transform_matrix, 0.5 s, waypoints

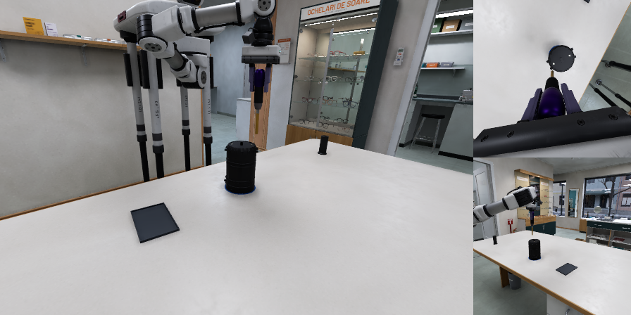R 724 -43 351, 0 0 -100, -86 -51 0, 35. Base. Camera 1242 -581 377, -71 62 -34, 65 76 3
matrix: 0.507 -0.862 0.002 0.724 -0.862 -0.507 0.000 -0.043 0.001 -0.001 -1.000 0.351; gripper: 0.035
base: 0.000 0.000 0.000

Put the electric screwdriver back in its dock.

matrix: 0.507 -0.862 0.001 0.705 -0.862 -0.507 0.000 0.148 0.000 -0.001 -1.000 0.369; gripper: 0.001
